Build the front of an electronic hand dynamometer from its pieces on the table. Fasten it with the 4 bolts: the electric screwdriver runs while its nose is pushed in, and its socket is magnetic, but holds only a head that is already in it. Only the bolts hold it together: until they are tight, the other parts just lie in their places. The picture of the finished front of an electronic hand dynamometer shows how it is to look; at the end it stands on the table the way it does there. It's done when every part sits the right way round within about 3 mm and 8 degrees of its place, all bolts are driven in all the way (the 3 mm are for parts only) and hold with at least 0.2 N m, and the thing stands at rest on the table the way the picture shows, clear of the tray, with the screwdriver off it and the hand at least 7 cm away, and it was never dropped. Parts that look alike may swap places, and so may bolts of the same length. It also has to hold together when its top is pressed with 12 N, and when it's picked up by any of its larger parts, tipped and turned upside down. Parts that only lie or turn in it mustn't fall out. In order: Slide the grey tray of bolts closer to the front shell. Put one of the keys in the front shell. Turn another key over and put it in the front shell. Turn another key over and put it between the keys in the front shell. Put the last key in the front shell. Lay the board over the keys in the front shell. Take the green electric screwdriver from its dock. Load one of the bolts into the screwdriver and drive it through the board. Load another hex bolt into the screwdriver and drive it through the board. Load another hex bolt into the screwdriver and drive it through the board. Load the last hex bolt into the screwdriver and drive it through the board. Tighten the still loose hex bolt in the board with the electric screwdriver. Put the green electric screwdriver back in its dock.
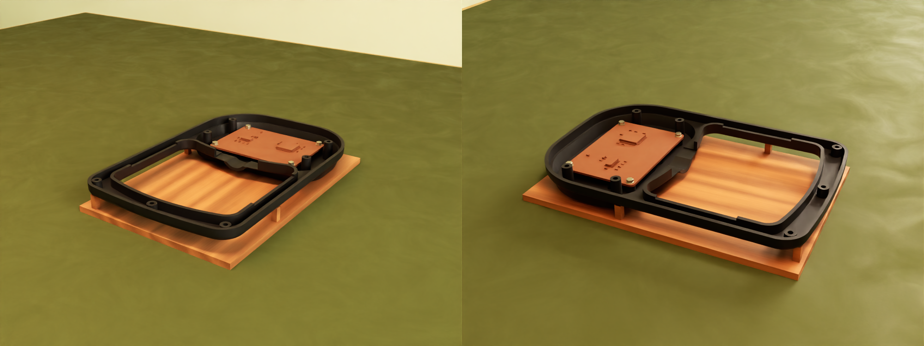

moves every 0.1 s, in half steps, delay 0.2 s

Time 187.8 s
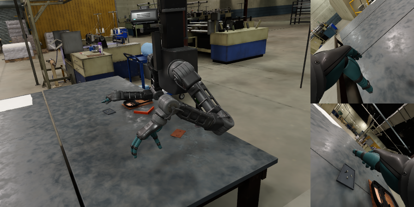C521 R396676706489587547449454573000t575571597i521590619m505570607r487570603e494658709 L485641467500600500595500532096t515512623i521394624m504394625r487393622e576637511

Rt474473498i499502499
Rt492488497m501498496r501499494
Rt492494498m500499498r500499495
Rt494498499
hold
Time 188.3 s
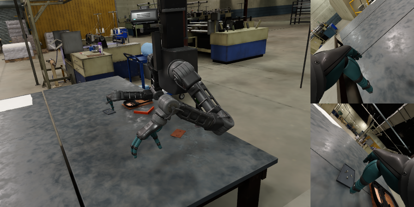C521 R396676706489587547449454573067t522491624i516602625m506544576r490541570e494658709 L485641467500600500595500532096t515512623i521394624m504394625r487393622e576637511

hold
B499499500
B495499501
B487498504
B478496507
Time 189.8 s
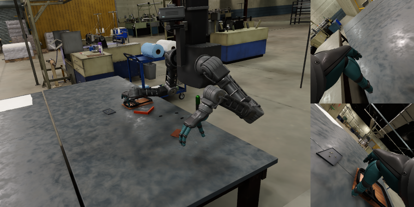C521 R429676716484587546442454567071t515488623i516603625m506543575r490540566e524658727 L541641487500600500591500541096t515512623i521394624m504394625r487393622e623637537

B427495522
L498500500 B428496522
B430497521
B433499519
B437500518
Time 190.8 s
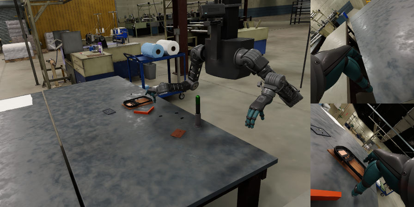C521 R481676730478587543433454558071t515488623i516604624m506543575r490540566e573658755 L624641519500600500585500553096t515512623i521394624m504394625r487393622e699637581

B478502507
B486501504
hold
hold
hold
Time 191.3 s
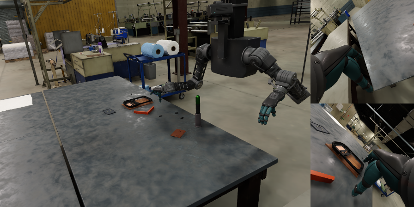C521 R491676732477587543432454557071t515488623i516604624m506543575r490540566e584658760 L639641524500600500583500555096t515512623i521394624m504394625r487393622e715637591

hold
hold
hold
hold
hold
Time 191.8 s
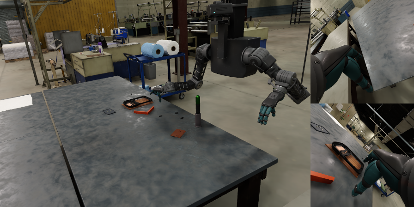C521 R490676732477587543432454557071t515488623i516604624m506543575r490540566e584658760 L639641524500600500583500555096t515512623i521394624m504394625r487393622e715637591

hold
hold
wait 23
R500500498500498500500t499513502i499493501
R504502492500492498500t499517500i499488501
R511504484502482496500t500515497i500489500
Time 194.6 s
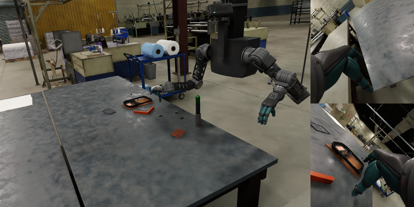C521 R490676732477587543432454557071t515488623i516604624m506543575r490540566e584658760 L639641525500600500583500555096t515512623i521394624m504394625r487393622e715637591

R517504475502474494500t500511491i500494498
R521506471504468492500t501512484i500491488
R524508467504464490500t501511486i501488482
R526508465504462490500t501511491i501490485
R524508465502462490500t501510497i501491493e508476542
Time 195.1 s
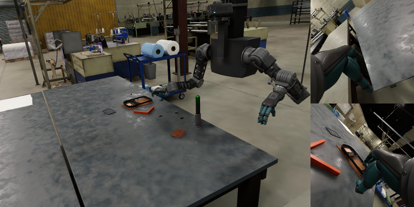C521 R494677726473588540419457540035t516513612i515583619m506543575r490540566e587656765 L639641525500600500583500555096t515512623i521394624m504394625r487393622e715637591

R524508465502462492500t501512500i501490499
R524508465502462492500t501509500i502488500
R526508465502462490500i501495500
R524508467504462490500t500501500i500498500
R521508469504462490500t500497499i501494498m500500499r500500499
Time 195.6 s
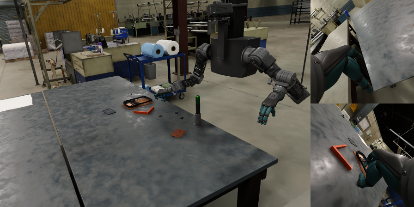C521 R500679717467589532407463508011t517529607i518567608m506543575r490540566e589651775 L639641525500600500583500555096t515512623i521394624m504394625r487393622e715637591

R521506469502462490500t500504496i502487494m500500497r500500497e486468539
R523506469502462490500t501513493i503482491m500500497
R522506467502462492500t501514494i502488494m500500497r500500497
R520508467502462490500t500496503i498510505m500500502r500500503
R520506467504462490500m500500502
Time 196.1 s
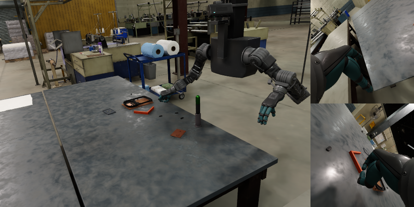C521 R506681708465591524408471475000t518537602i520551601m506543571r490540563e587643784 L639641525500600500583500555096t515512623i521394624m504394625r487393622e715637591

R519504469504462490500m500500502
R522506467502462490500m500500501e463462524
R522508467502462490500
R522506465502462490500
R522506465502462490500
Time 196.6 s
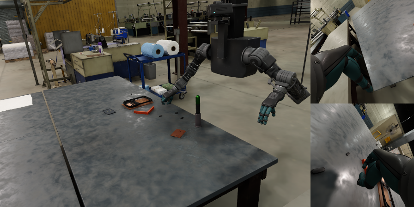C521 R511683699466593515420480444008t518531606i518564607m506543573r490540566e580635791 L639641525500600500583500555096t515512623i521394624m504394625r487393622e715637591

R520506467502462490500
R519508469504462490500
R519508469504462492500
R522508467502462490500
R522506467502462490500
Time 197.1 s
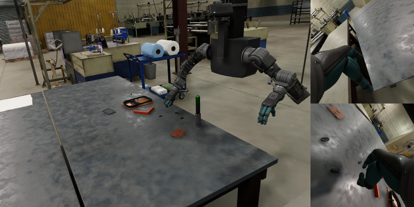C521 R517685690470595508443489419008t518530606i518564607m506543574r490540566e569626793 L639641525500600500583500555096t515512623i521394624m504394625r487393622e715637591

R522506467502462490500
R522506465502462490500
R522506465504462490500
R522506465504462490500
R522506467502464490500
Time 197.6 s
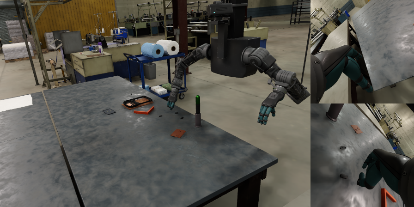C521 R523687681477597501473495404008t518530606i518564607m506543574r490540566e557620791 L639641525500600500583500555096t515512623i521394624m504394625r487393622e715637591

R522506467502464490500
R522508467504462490500
R522508465504462490500
R522506465502462490500
R522506465502462490500
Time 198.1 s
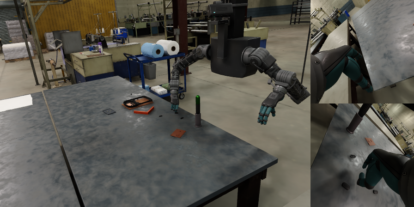C521 R529689672485599499506500400008t518530606i518564607m506543574r490540566e549622784 L639641525500600500583500555096t515512623i521394624m504394625r487393622e715637591

R522508465504462490500
R520508463504462490500
R518508463504462490500
R518508467504464490500
R517508471502468492500
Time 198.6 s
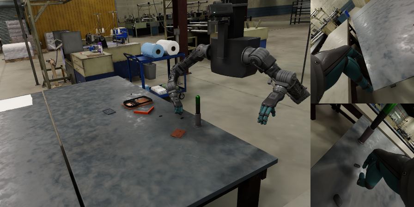C521 R535691663494600498540501408008t518530606i518564607m506543574r490540566e544629772 L639641524500600500583500555096t515512623i521394624m504394625r487393622e715637591

R513504477502476494500
R509502484502484496500
R504500492
R502500498500498500500
hold
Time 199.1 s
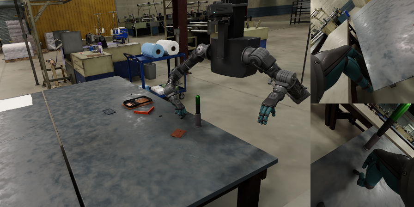C521 R538692657500600500559500419008t518530606i518564607m506543574r490540566e541634761 L639641524500600500583500555096t515512623i521394624m504394625r487393622e715637591

hold
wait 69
R500502500
R500506500498500498500
R500510502496500498500
R500512502496500498500
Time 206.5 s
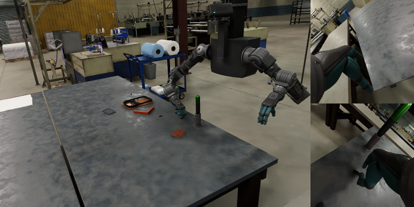C521 R538692656500600500560500420008t518530606i518564607m506543574r490540566e541635760 L639641525500600500583500555096t515512623i521394624m504394625r487393622e715637591

R500512502496500498500
R502512502496502496500
R502512502
R502512502498500498500
R500512500
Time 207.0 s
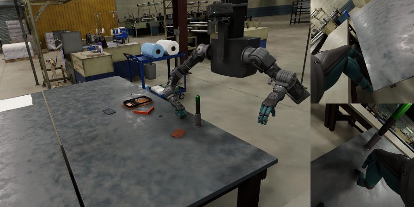C521 R539695657503600497559496420008t518530606i518564607m506543574r490540566e542635761 L639641524500600500583500555096t515512623i521394624m504394625r487393622e715637591

R500512500
R500510500
R500508500
hold
R500504500
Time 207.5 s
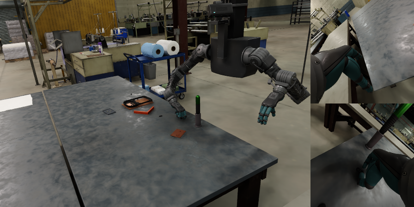C521 R539698657504600496559495420008t518530606i518564607m506543574r490540566e543636761 L639641525500600500583500555096t515512623i521394624m504394625r487393622e715637591

R500500500
hold
hold
hold
Rt500500501
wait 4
Rt500499500
hold
R500502500
hold
hold
Rt500504500i501495500
hold
hold
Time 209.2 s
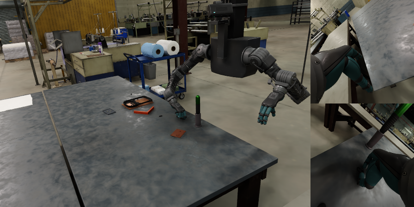C521 R539699657503600496559495420008t518531606i518564607m506543574r490540566e543637761 L639641525500600500583500555096t515512623i521394624m504394625r487393622e715637591

Rt500502500i500495500
Rt500499500
Ri500499500
Rt500501499i500498498m500500498r500500498
Rm500500497r500500497
